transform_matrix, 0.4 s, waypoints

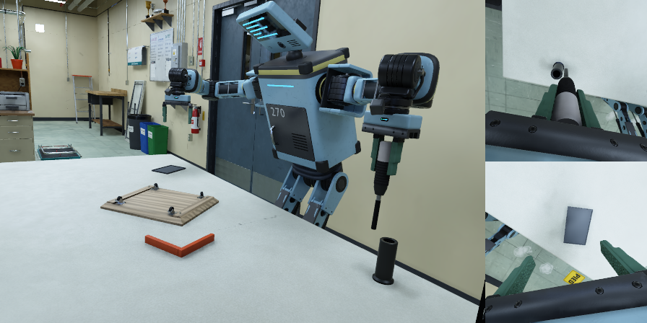R 429 -401 250, 0 0 -100, 77 -64 0, 110. L 403 705 266, 2 0 -100, 0 -100 0, 31. Base. Camera 1089 1170 419, -54 -81 -20, -84 54 6
right matrix: 0.640 0.768 0.001 0.429 0.768 -0.640 0.002 -0.401 0.002 -0.001 -1.000 0.250; gripper: 0.110
left matrix: 1.000 -0.001 0.020 0.403 -0.001 -1.000 -0.005 0.705 0.020 0.005 -1.000 0.266; gripper: 0.031
base: 0.000 0.000 0.000

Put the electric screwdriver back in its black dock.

left matrix: 1.000 0.001 -0.003 0.382 0.001 -1.000 -0.005 0.729 -0.003 0.005 -1.000 0.266; gripper: 0.000
